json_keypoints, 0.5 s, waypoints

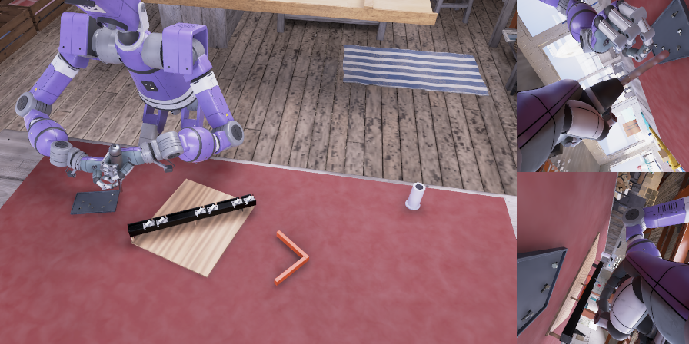R 485 44 80, 68 69 -25, -71 70 0, 0, tips 18 39 107, 19 51 108, 7 45 65, -10 42 57. L 559 71 194, 92 -35 -19, 34 94 -4, 0, tips 37 -65 102, 19 -36 71, 5 -35 70, -9 -31 66. Base. Camera 1317 710 1082, -70 -15 -70, -21 98 -1
{"right": {"points": [402.9, -38.6, 110.6, 491.7, 36.8, 80.0, 477.5, 50.9, 80.0], "thumb": [17.9, 38.9, 106.6], "index": [19.1, 51.1, 108.1], "middle": [6.9, 44.5, 64.6], "ring": [-9.9, 42.2, 57.4]}, "left": {"points": [448.4, 112.8, 216.8, 562.2, 80.6, 194.1, 555.3, 61.9, 194.9], "thumb": [36.7, -65.2, 102.0], "index": [19.4, -35.5, 71.3], "middle": [5.4, -34.8, 70.1], "ring": [-8.7, -30.7, 66.1]}, "base": [0.0, 0.0, 0.000]}

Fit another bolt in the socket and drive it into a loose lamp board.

{"right": {"points": [402.7, -38.7, 110.7, 491.4, 36.7, 80.1, 477.2, 50.8, 80.2], "thumb": [17.9, 41.9, 105.5], "index": [20.1, 46.1, 104.1], "middle": [6.8, 44.6, 64.6], "ring": [-9.8, 42.3, 57.4]}, "left": {"points": [438.8, 80.9, 250.0, 549.5, 40.8, 224.6, 540.8, 22.9, 222.7], "thumb": [34.3, -71.9, 97.6], "index": [21.4, -42.5, 54.3], "middle": [5.6, -42.8, 56.1], "ring": [-10.7, -42.7, 50.1]}}
